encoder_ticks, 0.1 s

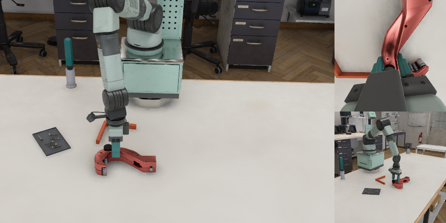R joints 25 55 16 111 -43 19 -67, 426 -125 39, 0 0 -100, 100 5 0, 42. Camera 1730 -39 1091, -83 6 -56, 4 100 5
2334,2677,2227,3314,1555,2267,1282,42

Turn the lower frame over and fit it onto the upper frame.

2335,2678,2229,3312,1555,2269,1280,56
